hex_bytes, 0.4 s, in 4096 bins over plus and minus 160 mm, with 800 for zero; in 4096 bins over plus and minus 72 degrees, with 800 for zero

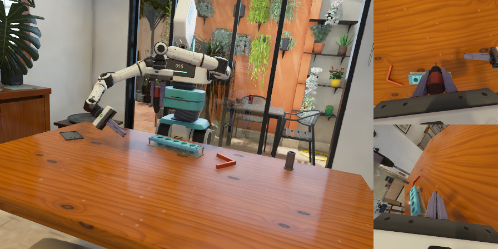R -296 419 1395, 80 44 -40, -56 80 -24, 2. L -124 229 1335, 1 100 1, -94 0 33, 34. Base. Camera 500, 2 23 97, 100 -10 0

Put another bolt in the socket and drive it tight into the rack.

8825FDB0491A91944DFF8800800800800800800FFF800800800
